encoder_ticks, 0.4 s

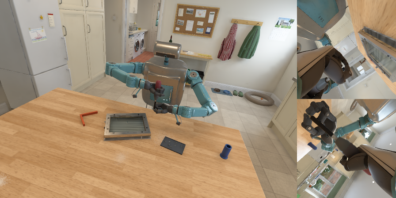R joints 115 31 -94 91 1 35 7, 568 70 1087, 55 84 -6, -84 55 -3, 0, tips 35 62 103, 19 35 71, 5 34 71. L joints 65 37 -50 96 133 -56 -153, 538 11 933, 50 -86 -14, 86 50 -1, 0, tips 18 -39 106, 19 -52 108, 7 -43 70. Torso joints 170. Base. Camera 1406 153 1501, -86 -18 -48, -26 96 10
3352,2405,976,3078,2055,2445,2131,0,35,62,103,19,35,71,5,34,71,2793,2468,1473,3146,3556,1413,310,0,18,-39,106,19,-52,108,7,-43,70,170,0,0,2048

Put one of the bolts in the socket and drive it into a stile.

3357,2404,973,3078,2055,2445,2136,0,34,65,102,21,47,56,5,43,57,2796,2470,1476,3150,3556,1414,317,0,18,-40,106,19,-51,107,7,-43,70,170,0,0,2048
